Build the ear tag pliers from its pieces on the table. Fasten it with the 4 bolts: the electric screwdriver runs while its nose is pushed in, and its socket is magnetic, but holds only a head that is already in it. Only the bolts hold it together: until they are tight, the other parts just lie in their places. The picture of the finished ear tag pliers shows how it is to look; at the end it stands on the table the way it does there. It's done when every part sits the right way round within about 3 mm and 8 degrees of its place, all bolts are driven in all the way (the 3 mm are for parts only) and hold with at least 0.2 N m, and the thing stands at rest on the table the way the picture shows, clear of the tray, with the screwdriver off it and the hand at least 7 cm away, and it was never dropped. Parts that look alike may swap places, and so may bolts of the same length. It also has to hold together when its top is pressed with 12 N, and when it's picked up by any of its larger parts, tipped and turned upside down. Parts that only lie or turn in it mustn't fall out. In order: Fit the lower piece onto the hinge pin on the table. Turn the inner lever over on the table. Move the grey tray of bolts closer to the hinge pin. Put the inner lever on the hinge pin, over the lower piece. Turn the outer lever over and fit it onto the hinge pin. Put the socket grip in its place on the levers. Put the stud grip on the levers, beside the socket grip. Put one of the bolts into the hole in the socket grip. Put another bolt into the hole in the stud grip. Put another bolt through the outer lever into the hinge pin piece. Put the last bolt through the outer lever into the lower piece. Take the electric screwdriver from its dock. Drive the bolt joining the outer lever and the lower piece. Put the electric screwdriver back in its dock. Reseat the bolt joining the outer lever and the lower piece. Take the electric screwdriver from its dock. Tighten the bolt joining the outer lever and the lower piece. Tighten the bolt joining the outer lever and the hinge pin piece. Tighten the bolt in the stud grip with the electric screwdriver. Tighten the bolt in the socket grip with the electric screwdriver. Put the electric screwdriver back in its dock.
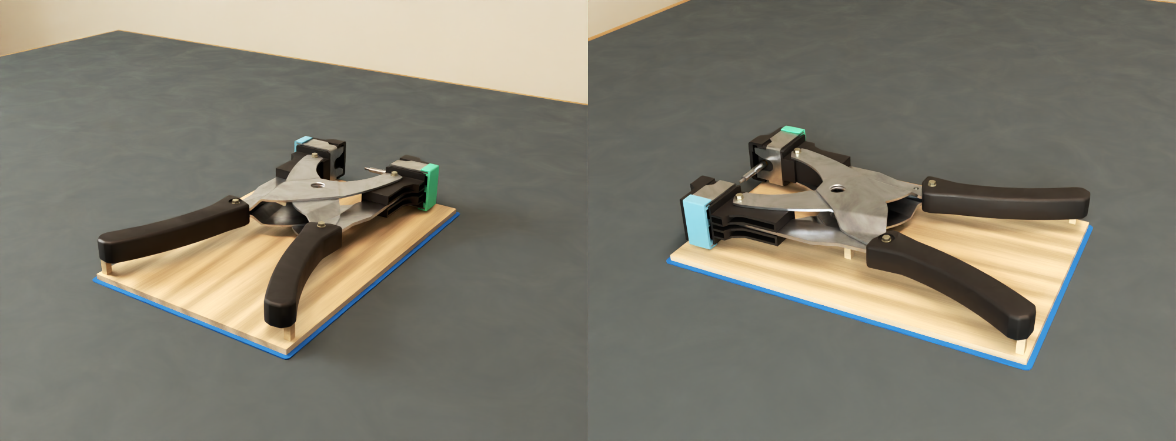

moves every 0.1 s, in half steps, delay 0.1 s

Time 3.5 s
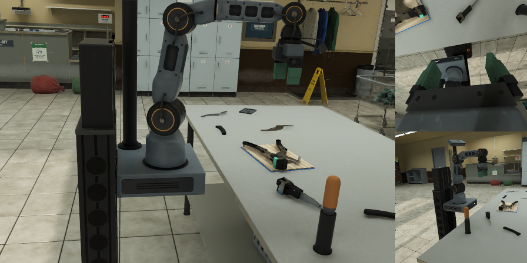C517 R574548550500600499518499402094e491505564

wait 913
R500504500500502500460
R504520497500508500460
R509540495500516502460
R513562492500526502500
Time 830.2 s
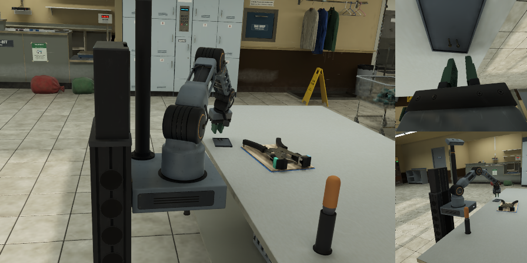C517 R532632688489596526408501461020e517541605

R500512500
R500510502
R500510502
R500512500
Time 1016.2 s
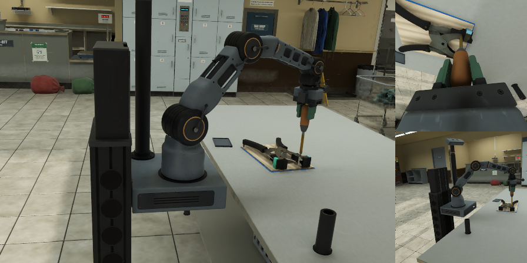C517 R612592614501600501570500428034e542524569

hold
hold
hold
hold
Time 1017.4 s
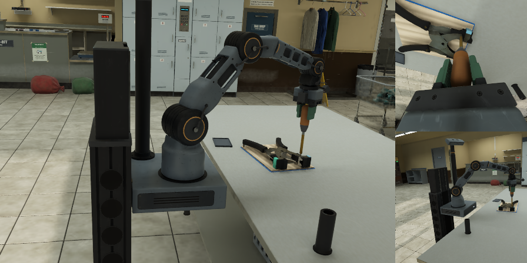C517 R612592614501600501570500428034e542524569

hold
hold
hold
hold
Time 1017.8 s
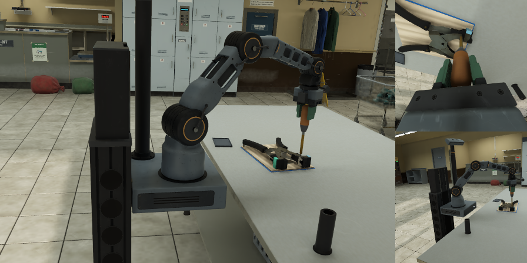C517 R612592614501600501570500428034e542524569

hold
hold
hold
hold
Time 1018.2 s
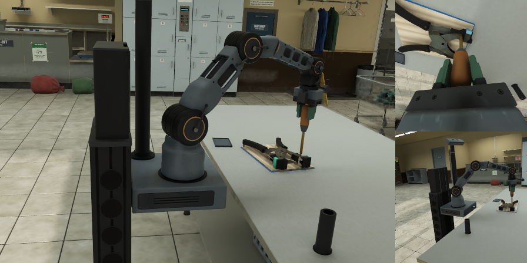C517 R612592614501600501570500428034e541524569

R498506498
R498504498
hold
hold
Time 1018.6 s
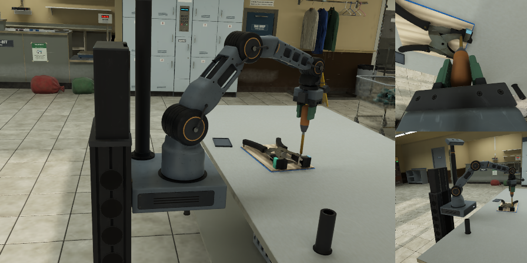C517 R612592614501600501570500428034e542524569

hold
hold
hold
hold
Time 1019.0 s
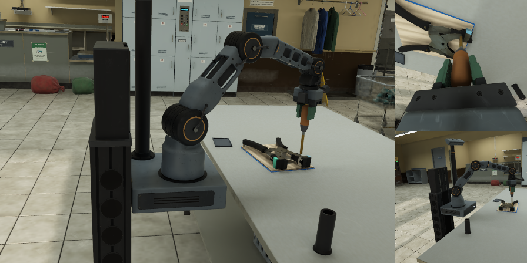C517 R612592614501600501570500428034e541524569

hold
hold
hold
hold
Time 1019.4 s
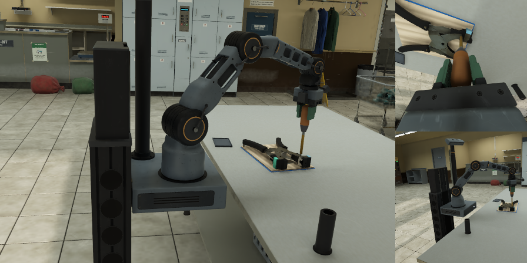C517 R612592614501600501570500428034e541524569

hold
hold
hold
hold
hold
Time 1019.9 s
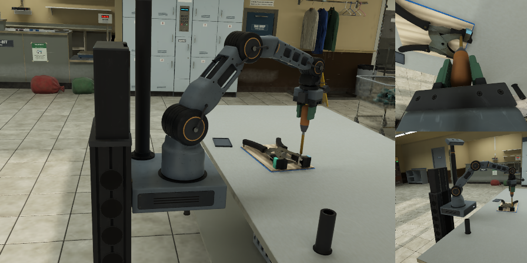C517 R612592614501600501570500428034e542524569

hold
hold
hold
hold
hold
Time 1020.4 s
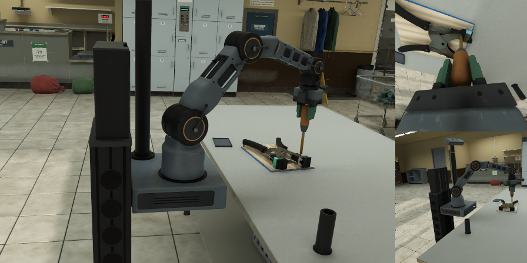C517 R612592614501600501570500428034e542524569

hold
hold
hold
hold
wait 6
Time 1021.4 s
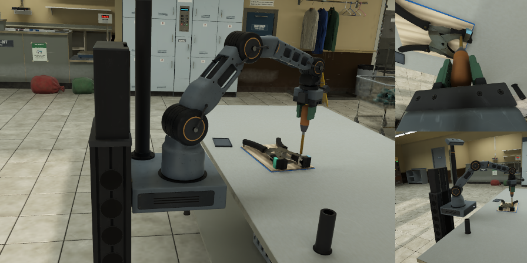C517 R612592614501600501570500428034e542524569

hold
hold
hold
hold
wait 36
